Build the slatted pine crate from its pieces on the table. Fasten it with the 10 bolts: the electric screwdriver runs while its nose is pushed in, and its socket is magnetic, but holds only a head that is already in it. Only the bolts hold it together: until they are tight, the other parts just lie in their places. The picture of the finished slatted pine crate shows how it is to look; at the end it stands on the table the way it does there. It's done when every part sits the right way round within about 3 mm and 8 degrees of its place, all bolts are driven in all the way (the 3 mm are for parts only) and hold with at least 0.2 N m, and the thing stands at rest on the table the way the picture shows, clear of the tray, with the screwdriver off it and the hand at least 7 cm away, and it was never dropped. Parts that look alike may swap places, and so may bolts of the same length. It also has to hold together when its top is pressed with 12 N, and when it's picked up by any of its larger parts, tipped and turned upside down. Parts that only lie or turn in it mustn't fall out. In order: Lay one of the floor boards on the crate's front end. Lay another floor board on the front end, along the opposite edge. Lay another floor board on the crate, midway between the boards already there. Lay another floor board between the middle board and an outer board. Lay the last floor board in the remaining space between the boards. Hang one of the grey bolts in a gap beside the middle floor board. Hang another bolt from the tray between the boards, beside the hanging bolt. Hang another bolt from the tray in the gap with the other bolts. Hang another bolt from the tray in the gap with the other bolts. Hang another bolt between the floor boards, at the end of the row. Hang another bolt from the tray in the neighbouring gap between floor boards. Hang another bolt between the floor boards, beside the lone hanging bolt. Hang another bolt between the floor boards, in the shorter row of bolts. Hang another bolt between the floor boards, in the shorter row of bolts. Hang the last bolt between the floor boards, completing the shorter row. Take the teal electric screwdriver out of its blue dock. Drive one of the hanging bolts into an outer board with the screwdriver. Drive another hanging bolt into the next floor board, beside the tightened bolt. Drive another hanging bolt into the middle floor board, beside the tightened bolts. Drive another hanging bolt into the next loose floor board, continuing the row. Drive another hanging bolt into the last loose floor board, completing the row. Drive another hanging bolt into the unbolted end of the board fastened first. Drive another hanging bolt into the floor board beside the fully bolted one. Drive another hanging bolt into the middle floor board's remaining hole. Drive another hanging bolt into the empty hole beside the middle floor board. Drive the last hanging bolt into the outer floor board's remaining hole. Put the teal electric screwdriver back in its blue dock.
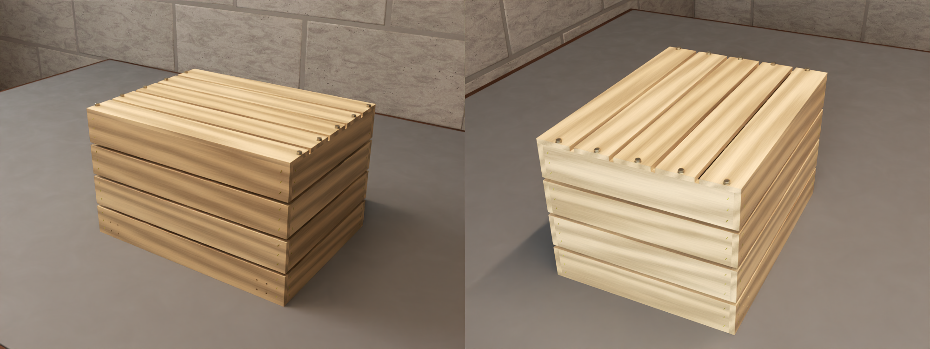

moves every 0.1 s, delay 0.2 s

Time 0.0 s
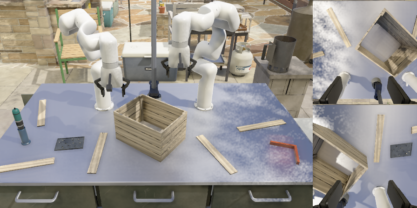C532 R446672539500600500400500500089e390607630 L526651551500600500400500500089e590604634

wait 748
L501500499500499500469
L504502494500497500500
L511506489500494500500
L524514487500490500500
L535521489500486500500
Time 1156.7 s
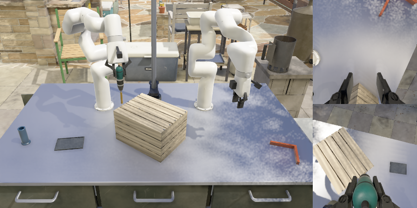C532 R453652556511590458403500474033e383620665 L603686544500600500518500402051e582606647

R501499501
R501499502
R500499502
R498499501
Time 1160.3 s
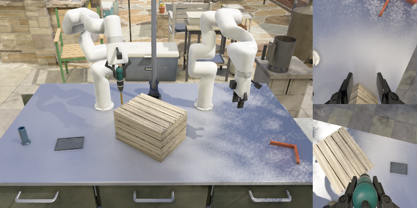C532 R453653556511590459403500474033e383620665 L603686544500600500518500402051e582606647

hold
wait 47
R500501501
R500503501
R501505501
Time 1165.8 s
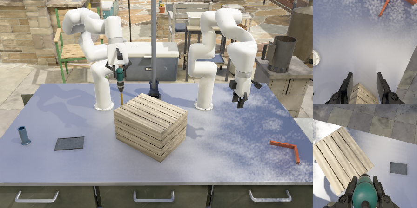C532 R453654556511590458404499474033e383620665 L603686544500600500518500402051e582606647

R500508500
hold
hold
hold
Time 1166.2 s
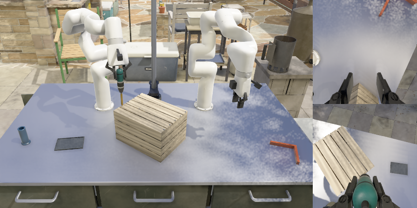C532 R453655556511590458404499474033e383620665 L603686544500600500518500402051e582606647

hold
R499507500
hold
R499507500
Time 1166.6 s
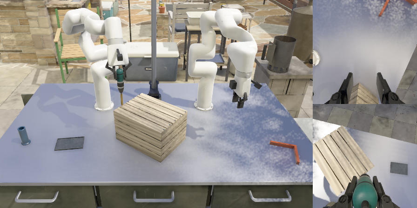C532 R453655556511590458404499474033e383620665 L603686544500600500518500402051e582606647

R499507500
hold
R500507499
hold
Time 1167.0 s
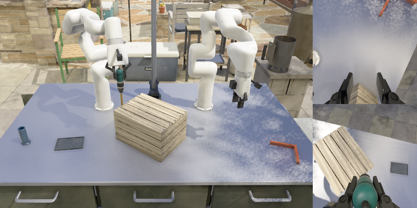C532 R453655556511590458404500474033e383620665 L603686544500600500518500402051e582606647

hold
R500507500
hold
R499507500
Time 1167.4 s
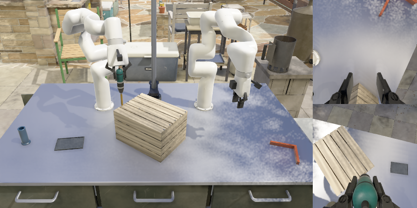C532 R453655556511590459404500474033e383620665 L603686544500600500518500402051e582606647

hold
hold
R500507500
hold
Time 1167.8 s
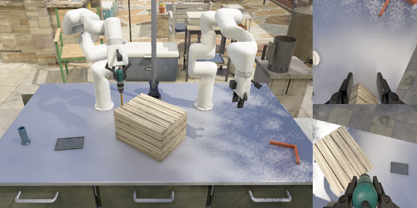C532 R453655556511590458404500474033e383620665 L603686544500600500518500402051e582606647

hold
R499507501
hold
R500508500
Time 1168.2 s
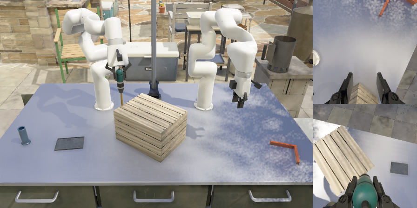C532 R453655556511590458404500474033e383620665 L603686544500600500518500402051e582606647

hold
hold
hold
hold
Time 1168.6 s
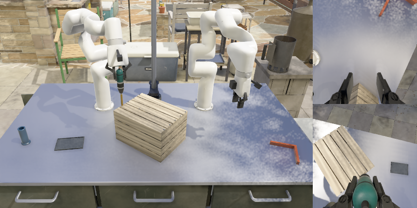C532 R453656556511590458404500474033e383620665 L603686544500600500518500402051e582606647

hold
hold
hold
R499508501
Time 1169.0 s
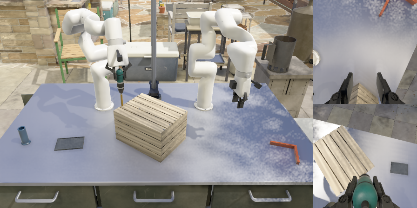C532 R453656556511590458404500474033e383620665 L603686544500600500518500402051e582606647

hold
R500508500
hold
hold
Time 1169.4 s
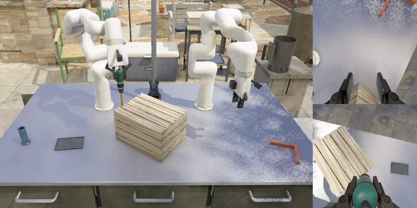C532 R453656556511590458404500474033e382621666 L603686544500600500518500402051e582606647

R500508500
hold
hold
hold
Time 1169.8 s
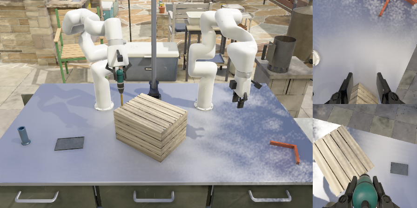C532 R453656556511590458404499473033e383620665 L603686544500600500518500402051e582606647

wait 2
R500507500
R500503500
R499499501
R499499501
R500499501
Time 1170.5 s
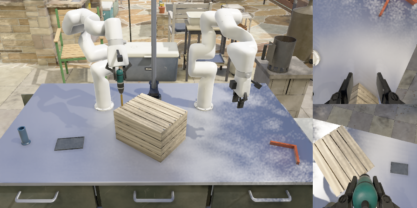C532 R453656556511590458404499474033e383620665 L603686544500600500518500402051e582606647

R500497500
R501496500
R500495500
R500493500
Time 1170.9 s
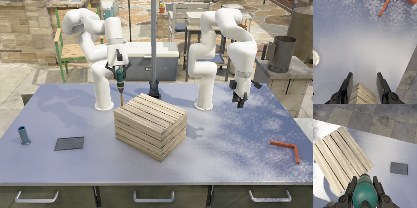C532 R453655556511590458404499474033e383620665 L603686544500600500518500402051e582606647

R500491500
R500492501
R500492500
R504486499
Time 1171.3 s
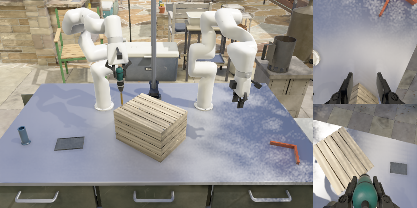C532 R453653556511590458403500474033e383620665 L603686544500600500518500402051e582606647

R515481495500499500500
R528478490500498500500
R540484486500497500500
R544495485500497500500
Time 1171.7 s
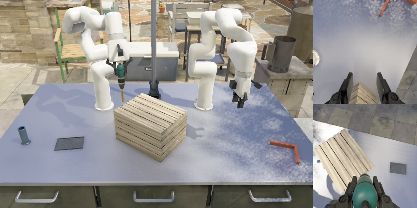C532 R456647555511590458404500473033e385617662 L603686544500600500518500402051e582606647

R538507488499497500500
R526514490499498500500
R513513495
R503507498
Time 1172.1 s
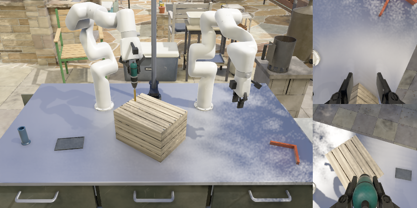C532 R473645549512591459405499469033e394609651 L603686544500600500517500402051e582606647

R499502500
hold
R500499500
hold
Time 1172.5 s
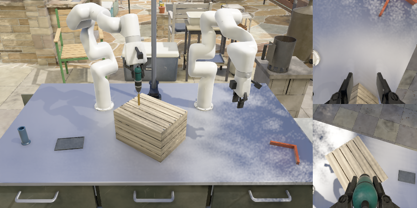C532 R477649548513590459405499468033e395608649 L603686544500600500518500402051e582606647

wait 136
R499499499500500499500
R496503496502500498500
R493507493505500496500
R493510492506500496500
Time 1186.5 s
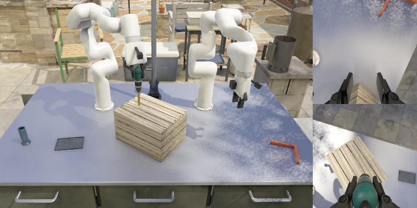C532 R477649547513590459405500468033e395608649 L603686544500600500518500402051e582606647

R494508493505500496500
R496506496504500497500
R498504498
R500503500
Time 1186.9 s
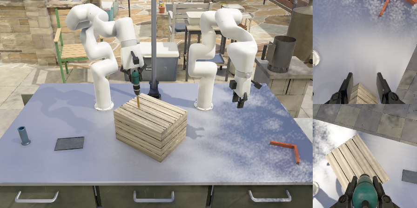C532 R474653544518592466405507469033e395608647 L603686544500600500518500402051e582606647

R500502500
R500501500
hold
hold
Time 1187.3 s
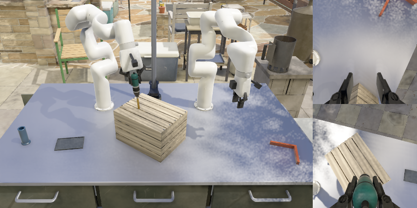C532 R473655544520593468405509469033e395608647 L603686544500600500518500402051e582606647

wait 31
R500501501
hold
hold
R501501501501500500500
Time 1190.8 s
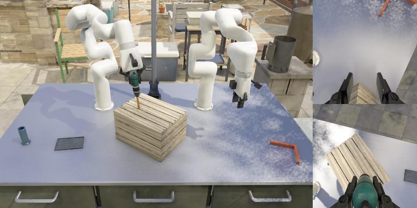C532 R473655544520592467405509469033e395608647 L603686544500600500518500402051e582606647

R501502501
R500503499
R498505497503500498500
R497506496504500497500
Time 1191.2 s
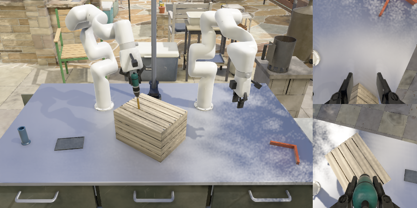C532 R473655544520592467405509469033e395608647 L603686544500600500518500402051e582606647

R497507497503500498500
R498507497503500498500
R496507496504500497500
R496506495505500497500
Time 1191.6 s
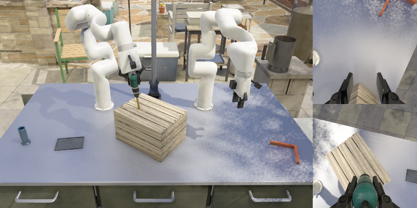C532 R472656543522593470406513469033e395608646 L603686544500600500518500402051e582606647

R496506496505500498500
R496506496505500498500
R496506495504500498500
R497507495504500497500
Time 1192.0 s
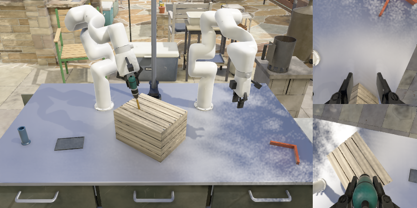C532 R471657541526593475406519470033e395607644 L603686544500600500518500402051e582606647

R497507495504500498500
R499504498
R503500503498500502500
R506496509494500505500
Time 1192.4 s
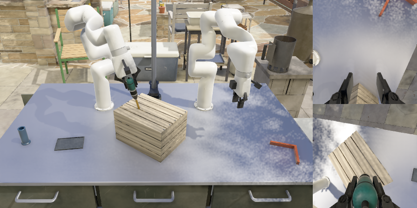C532 R469658538530593481407524471033e396606641 L603686544500600500518500402051e582606647

R508494512492500506500
R509492513491500507500
R509490513491500507500
R510487513491500507500
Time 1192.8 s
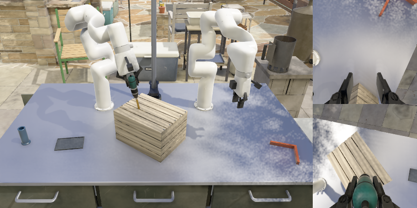C532 R471656541525593474406517470033e395607645 L603686544500600500518500402051e582606647

R511488514491500506500
R509489511493500505500
R503488505
R494485500e501501504
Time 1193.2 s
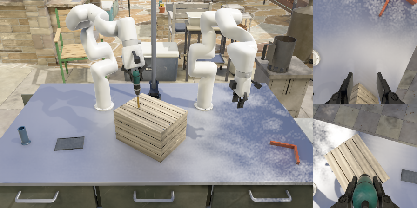C532 R475652547515591461405502469033e394609649 L603686544500600500518500402051e582606647

R485479499
R472479498500501500500
R460484497500502500500
R454495497500503500500
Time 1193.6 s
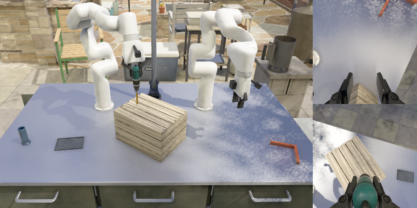C532 R473646548513590459405499469033e394609651 L603686544500600500518500402051e582606647

R453501497500503500500
R460509498500502500500
R472518498
R484517499500501500500
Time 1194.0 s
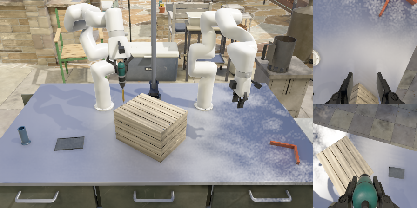C532 R455643547512590458404499472033e388614658 L603686544500600500518500402051e582606647

R493511500
R499503501
hold
R501499500
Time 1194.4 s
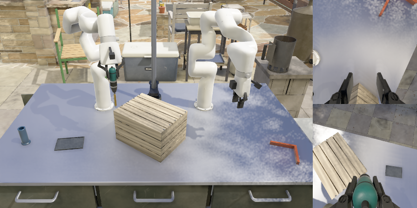C532 R446649547511590458404500474033e385617662 L603686544500600500518500402051e582606647

hold
hold
hold
hold
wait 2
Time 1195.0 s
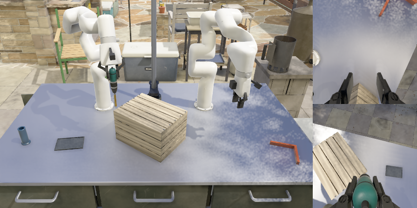C532 R446650547511590458404500474033e385617662 L603686544500600500518500402051e582606647

hold
hold
hold
hold
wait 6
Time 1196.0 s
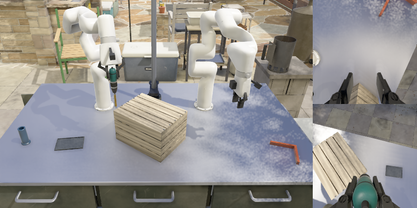C532 R446650547511590458404500474033e385617662 L603686544500600500518500402051e582606647

hold
hold
hold
hold
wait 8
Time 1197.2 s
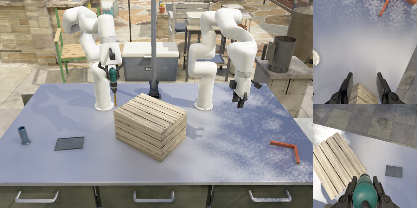C532 R446650547511590458404500474033e385617662 L603686544500600500518500402051e582606647

hold
hold
hold
hold
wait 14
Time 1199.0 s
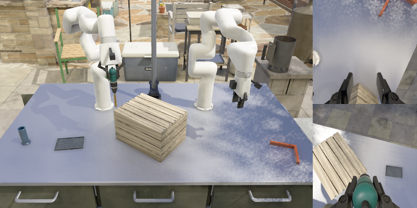C532 R446650547511590458404500474033e385617662 L603686544500600500518500402051e582606647

hold
hold
hold
hold
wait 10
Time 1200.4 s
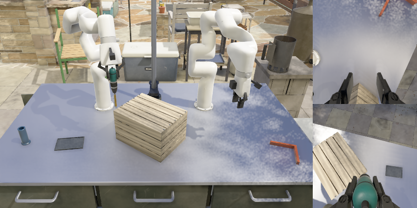C532 R446650547511590458404500474033e385617662 L603686544500600500518500402051e582606647

hold
hold
hold
hold
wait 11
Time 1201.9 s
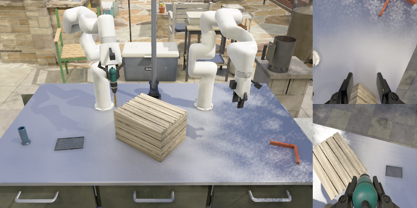C532 R446650547511590458404500474033e385617662 L603686544500600500518500402051e582606647

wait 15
R500500500
R499502500
R499503500
R499503500
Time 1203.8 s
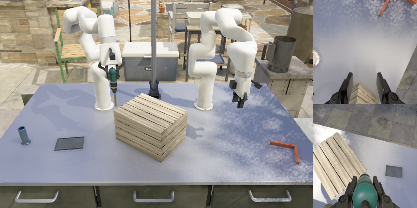C532 R446650547511590458404500474033e385617662 L603686544500600500518500402051e582606647

R500503500
R500503500
hold
R500500500
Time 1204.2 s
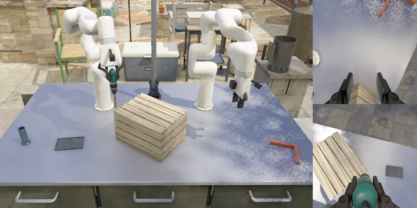C532 R446652547511590458404500474033e385617662 L603686544500600500518500402051e582606647

hold
hold
R501500501
R500499502
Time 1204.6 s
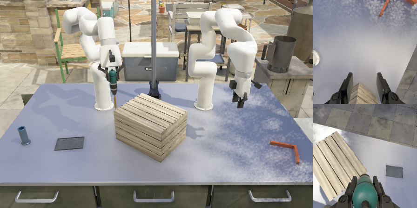C532 R446652546511590458404500474033e385617662 L603686544500600500518500402051e582606647

hold
R499498500
hold
R500500500
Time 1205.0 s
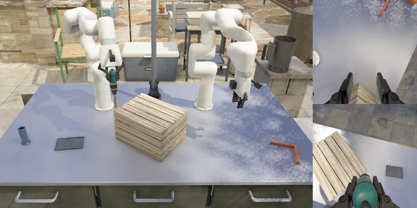C532 R446652547511590458404499474033e385618662 L603686544500600500518500402051e582606647

R501500500
R501501500
hold
R500500500
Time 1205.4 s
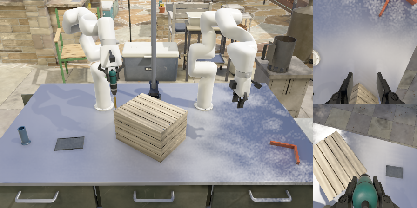C532 R446653547511590458404499474033e385617662 L603686544500600500518500402051e582606647

hold
hold
hold
hold
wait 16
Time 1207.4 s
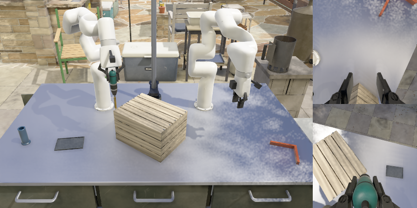C532 R446653547511590458404499474033e385617662 L603686544500600500518500402051e582606647

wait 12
R500501500
R500502500
R500504501
R500505501
R500508501
R500509500
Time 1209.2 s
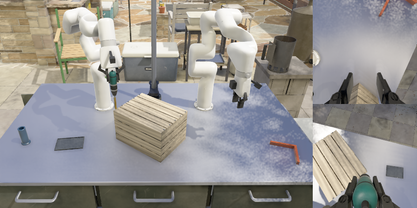C532 R446654547511590458404499474033e385618662 L603686544500600500518500402051e582606647

hold
R499507500
hold
R500507500
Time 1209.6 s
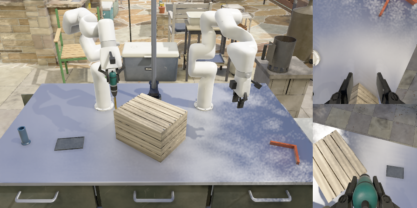C532 R446655547511590458404499474033e385618662 L603686544500600500518500402051e582606647

hold
R500507500
R499507500
hold
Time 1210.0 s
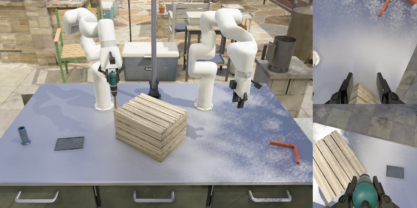C532 R446655547511590458404499474033e385618662 L603686544500600500518500402051e582606647

hold
R500507499
hold
R500507500
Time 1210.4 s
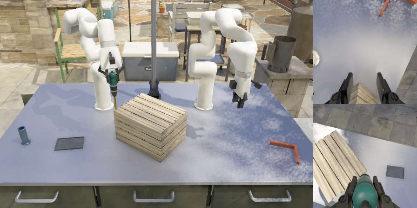C532 R446655547511590458404500473033e385618663 L603686544500600500518500402051e582606647

R500507500
hold
R500507500
hold
